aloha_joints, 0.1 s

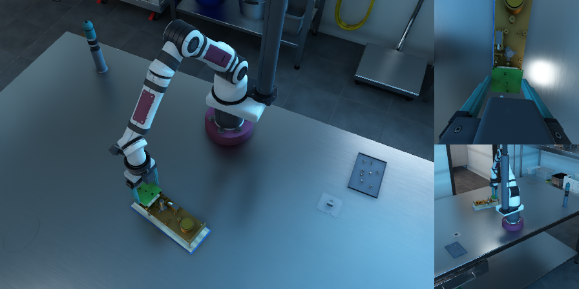R joints 13 34 106 -12 46 -103, 388 -91 84, 1 0 -100, 98 -21 1, 67. Camera 804 348 1128, -52 -25 -82, -44 90 0
[0.230, 0.594, 1.846, -0.210, 0.809, -1.802, 0.83]

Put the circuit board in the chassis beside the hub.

[0.216, 0.600, 1.848, -0.255, 0.796, -1.746, 0.71]
